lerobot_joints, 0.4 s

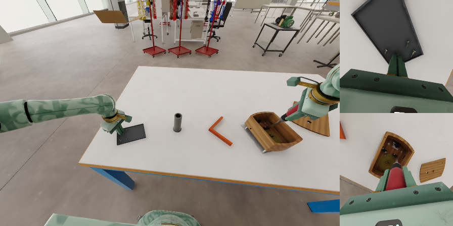R joints 75 71 -56 103 104 -111 3, 524 -451 959, 28 -15 -95, 82 -47 32, 35. L joints 88 55 -102 99 102 -81 141, 484 304 775, 0 0 -100, -94 33 0, 2. Torso joints 265. Base. Head 6 48. Camera 175 8 1298, 67 6 -74, 10 -100 0
{"right_j1.pos": 74.6, "right_j2.pos": 71.4, "right_j3.pos": -55.7, "right_j4.pos": 103.2, "right_j5.pos": 104.5, "right_j6.pos": -110.6, "right_j7.pos": 2.8, "right_grip.pos": 32, "left_j1.pos": 87.8, "left_j2.pos": 55.1, "left_j3.pos": -102.2, "left_j4.pos": 99.4, "left_j5.pos": 101.8, "left_j6.pos": -81.4, "left_j7.pos": 141.5, "left_grip.pos": 2, "t1.pos": 265.0, "forward.pos": 0.0, "left.pos": 0.0, "turn_left.pos": 0.0, "pan.pos": 5.5, "tilt.pos": 47.7}

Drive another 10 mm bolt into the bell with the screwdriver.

{"right_j1.pos": 74.3, "right_j2.pos": 72.7, "right_j3.pos": -55.7, "right_j4.pos": 106.5, "right_j5.pos": 103.6, "right_j6.pos": -110.4, "right_j7.pos": 4.8, "right_grip.pos": 22, "left_j1.pos": 87.8, "left_j2.pos": 55.1, "left_j3.pos": -102.2, "left_j4.pos": 99.5, "left_j5.pos": 101.7, "left_j6.pos": -81.3, "left_j7.pos": 141.5, "left_grip.pos": 4, "t1.pos": 265.1, "forward.pos": 0.0, "left.pos": 0.0, "turn_left.pos": 0.0, "pan.pos": 5.5, "tilt.pos": 47.7}
